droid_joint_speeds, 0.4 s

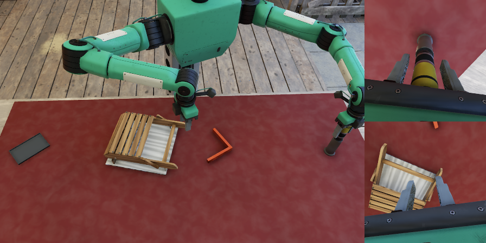R joints 125 55 -116 114 -71 85 -34, 513 -278 251, -1 0 -100, 100 -3 -1, 38. L joints 87 38 -85 65 -93 92 -156, 742 330 141, 0 0 -100, 5 100 0, 57. Torso joints 556. Base. Camera 1162 -595 1136, -58 27 -77, 42 91 1

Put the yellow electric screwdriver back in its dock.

[0.00, 0.00, 0.00, 0.00, 0.00, 0.00, 0.00, 0.66, 0.01, 0.00, 0.00, 0.00, 0.00, 0.01, 0.00, 0.41, 0.000, 0.000, 0.000, 0.000]
